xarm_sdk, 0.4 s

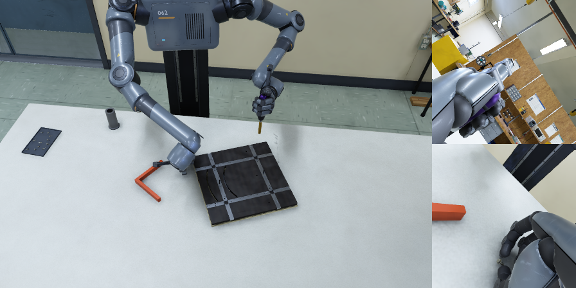R 506 -18 2, -4 6 -100, -99 9 5, 3, tips 17 33 108, 25 60 109, 6 44 74, -13 40 67. L 465 218 282, 41 -88 23, -88 -44 -15, 0, tips 68 -95 79, 25 -47 84, 6 -39 75, -13 -40 74. Base. Camera 1411 43 1087, -69 5 -73, 7 100 0
right.set_servo_cartesian([505.7, -17.7, 2.1, 177.4, 3.0, -95.5])
right.set_gripper_position(24)
right.move_thumb(17.2, 32.5, 107.7)
right.move_index(25.1, 60.0, 109.2)
right.move_middle(5.6, 43.5, 74.3)
right.move_ring(-13.1, 40.3, 66.7)
left.set_servo_cartesian([465.0, 218.1, 281.6, -33.2, -74.3, 148.9])
left.set_gripper_position(0)
left.move_thumb(68.2, -94.5, 79.1)
left.move_index(24.6, -47.0, 84.3)
left.move_middle(5.6, -38.8, 75.3)
left.move_ring(-12.9, -39.8, 73.8)
base.move(0.0, 0.0, 0.0)

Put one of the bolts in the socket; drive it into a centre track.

right.set_servo_cartesian([505.3, -17.2, -0.2, 177.4, 3.0, -95.4])
right.set_gripper_position(29)
right.move_thumb(17.1, 31.8, 107.6)
right.move_index(25.4, 60.3, 109.2)
right.move_middle(5.6, 43.6, 74.4)
right.move_ring(-13.2, 40.4, 66.3)
left.set_servo_cartesian([464.8, 217.8, 282.1, -33.8, -74.4, 149.6])
left.move_thumb(67.2, -95.3, 79.3)
left.move_index(24.7, -47.3, 82.1)
left.move_middle(5.6, -40.4, 71.9)
left.move_ring(-13.0, -40.5, 71.2)
